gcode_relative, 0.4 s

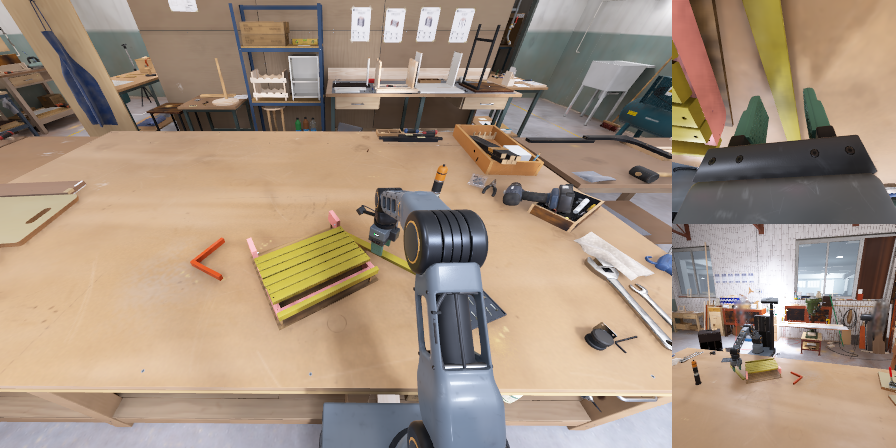R 603 21 799, 0 0 -100, 80 -60 0, 46. Base. Camera 25 167 1382, 76 1 -65, 1 -100 0

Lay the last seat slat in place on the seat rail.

G91 G1 X-3.0 Y-2.5 Z-16.8
